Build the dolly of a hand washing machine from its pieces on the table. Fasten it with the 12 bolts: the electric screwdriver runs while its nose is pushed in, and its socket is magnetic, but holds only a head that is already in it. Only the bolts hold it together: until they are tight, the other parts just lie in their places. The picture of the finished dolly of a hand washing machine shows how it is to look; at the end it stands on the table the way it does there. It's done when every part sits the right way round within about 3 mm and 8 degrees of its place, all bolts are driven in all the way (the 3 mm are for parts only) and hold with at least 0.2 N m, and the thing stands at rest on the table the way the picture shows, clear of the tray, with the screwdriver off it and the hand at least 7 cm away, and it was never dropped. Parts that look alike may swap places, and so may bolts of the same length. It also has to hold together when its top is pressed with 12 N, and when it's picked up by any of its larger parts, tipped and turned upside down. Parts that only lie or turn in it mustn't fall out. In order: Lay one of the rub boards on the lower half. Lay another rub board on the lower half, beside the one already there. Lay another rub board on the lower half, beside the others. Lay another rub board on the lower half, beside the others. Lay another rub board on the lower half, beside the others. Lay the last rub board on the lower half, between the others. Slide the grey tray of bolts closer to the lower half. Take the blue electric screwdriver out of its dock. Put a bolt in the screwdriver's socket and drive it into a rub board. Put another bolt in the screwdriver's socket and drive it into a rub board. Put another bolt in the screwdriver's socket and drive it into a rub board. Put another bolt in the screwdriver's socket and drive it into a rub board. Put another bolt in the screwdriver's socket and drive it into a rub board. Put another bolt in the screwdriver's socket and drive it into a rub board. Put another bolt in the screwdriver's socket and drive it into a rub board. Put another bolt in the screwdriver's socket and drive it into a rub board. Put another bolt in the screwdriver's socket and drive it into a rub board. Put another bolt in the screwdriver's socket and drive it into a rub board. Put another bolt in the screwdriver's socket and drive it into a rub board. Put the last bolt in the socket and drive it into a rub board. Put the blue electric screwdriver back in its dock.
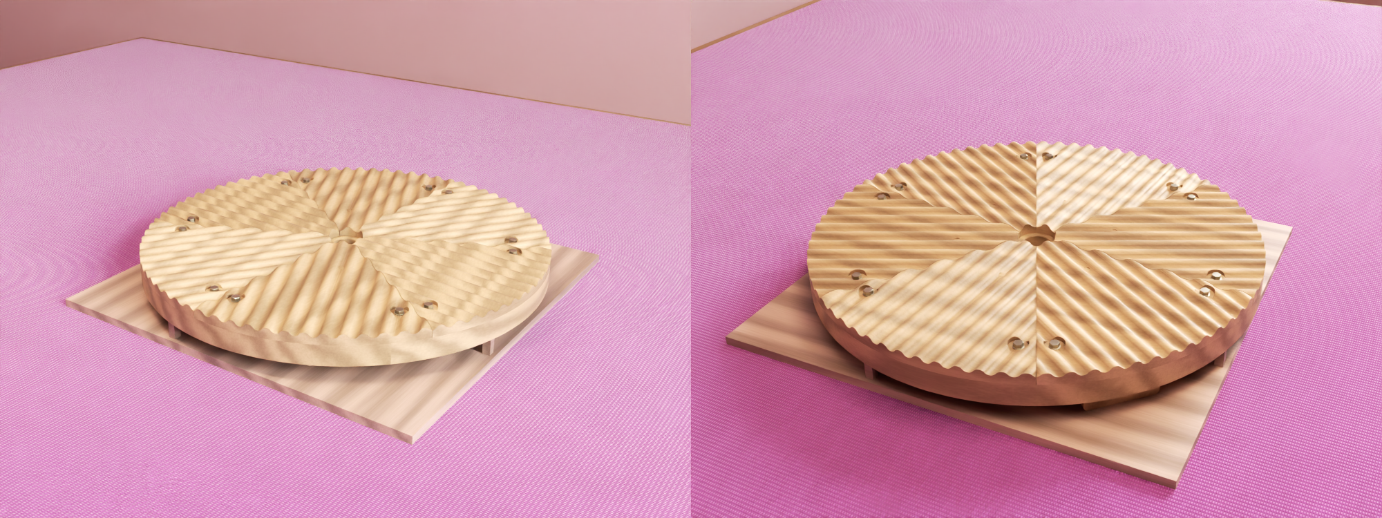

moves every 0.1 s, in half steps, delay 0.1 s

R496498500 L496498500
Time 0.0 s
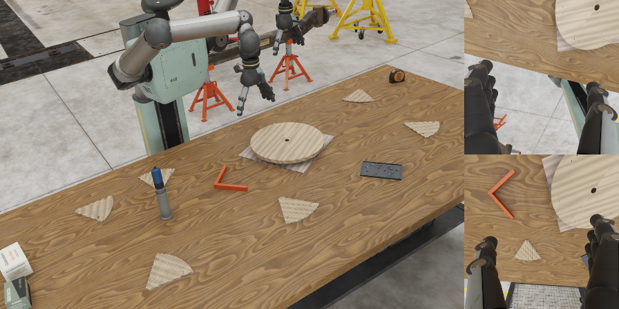C532 R500684623500600501574500568126t500425645i523574647m500574647r477574647e425610625 L540668723500600500427500432126t500576645i523426647m500426647r477426647e501592788

hold
hold
hold
L498498501
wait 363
R498496501 L496496500
R498486501e504490503 L496486500e503488496
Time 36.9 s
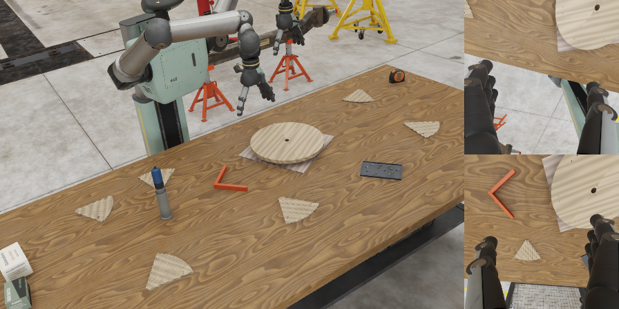C532 R500684623500600501574500568126t500425645i523574647m500574647r477574647e425610625 L541668723499600500427500432126t500576645i523426647m500426647r477426647e501592788

R496470500e503472501 L497468499e503470496
R496456500e502458499 L497454499e504454495
R496448500e504450500 L496448500e505446497
R496446500e504448500 L496446500e505444497
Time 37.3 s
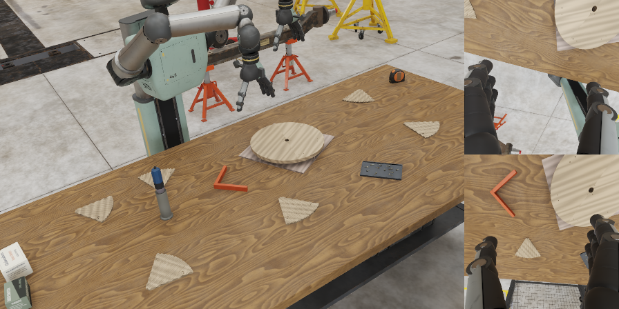C532 R500678623500600501574500568126t500425645i523574647m500574647r477574647e425604625 L541662722500600500427500432126t500576645i523426647m500426647r477426647e501587788

R498448501e505450497 L496448502e505444497
R498460501e505458497 L498458501e506452499
R498476501 L497476499e509470500
R497492499
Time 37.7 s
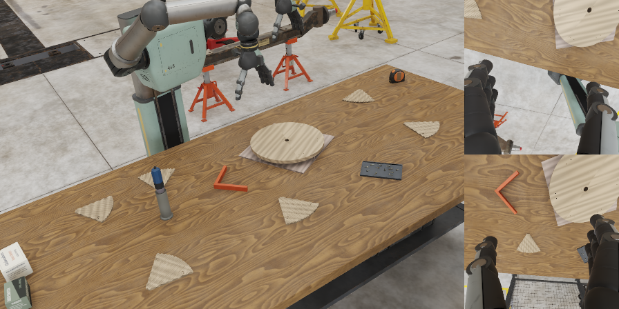C532 R500667623500600501574499568126t500425645i523574647m500574647r477574647e425594625 L541652723500600500427500432126t500576645i523426647m500426647r477426647e500576788

hold
R496498500
hold
hold
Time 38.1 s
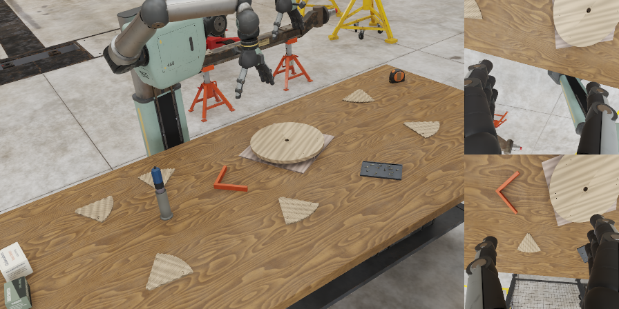C532 R500666623500600501574500568126t500425645i523574647m500574647r477574647e425592625 L541651722499600500427500432126t500576645i523426647m500426647r477426647e501575788

hold
hold
hold
hold
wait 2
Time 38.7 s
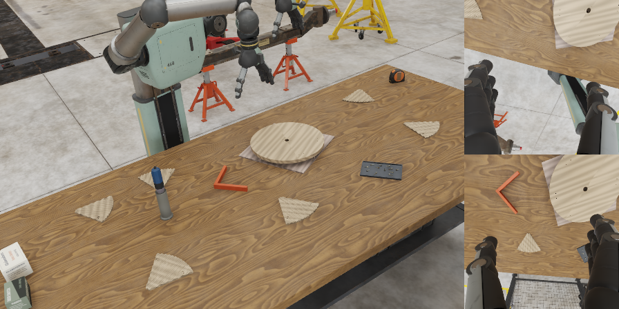C532 R500666623500600501574500568126t500425645i523574647m500574647r477574647e425592625 L541651723499600500427500432126t500576645i523426647m500426647r477426647e501575788

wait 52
Lr500495498
Lr500487494
Lr500481490
Lr500484491
Lr500487491
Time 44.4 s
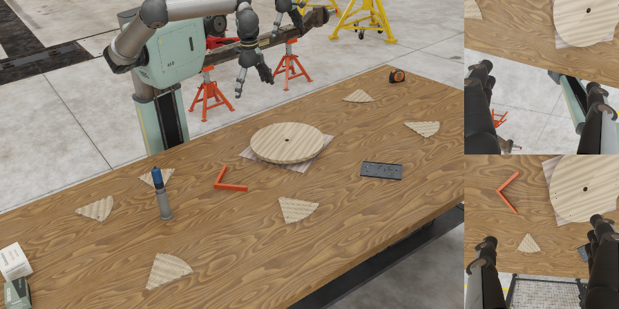C532 R500666623500600501574500568126t500425645i523574647m500574647r477574647e425592625 L541651723499600500427500432126t500576645i523426647m500426647r477411640e501575788

Lr500489491
hold
hold
hold
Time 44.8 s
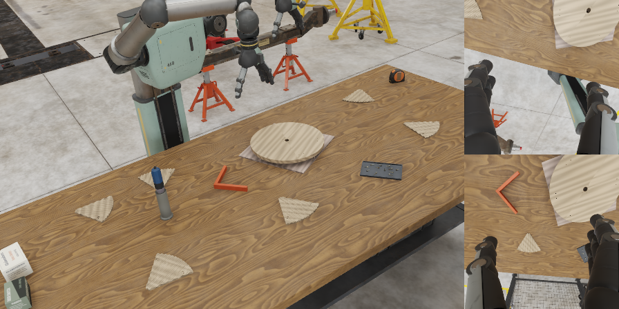C532 R500666623500600501574500568126t500425645i523574647m500574647r477574647e425592625 L541651723499600500427500432126t500576645i523426647m500426647r477399630e501575788

Rr500503499 Lr500499499
Rr500512495
Rr500518491
Rr500518490
Rr500518487
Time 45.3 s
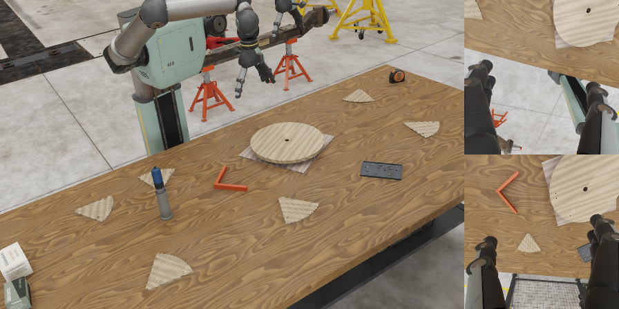C532 R500666623500600501574500568126t500425645i523574647m500574647r477584643e425592625 L541651723499600500427500432126t500576645i523426647m500426647r477398629e501575788

Rr500513490
hold
Rr500504496
hold
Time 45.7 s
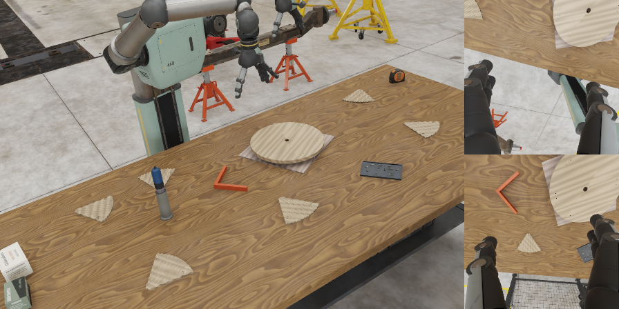C532 R500666623500600501574500568126t500424645i523574647m500574647r477600631e425592625 L541651723499600500427500432126t500576645i523426647m500426647r477398629e501575788

Rr500502498
Rr500502498
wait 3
Rr500503498
hold
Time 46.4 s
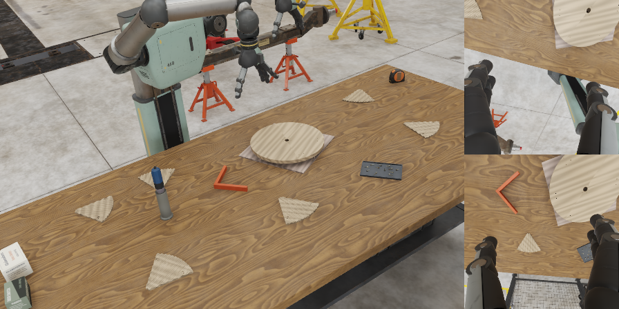C532 R500666623500600501574500568126t500424645i523574647m500574647r477598633e425592625 L541651723499600500427500432126t500576645i523426647m500426647r477398629e501575788

Rr500504496
hold
Rr500502498
hold
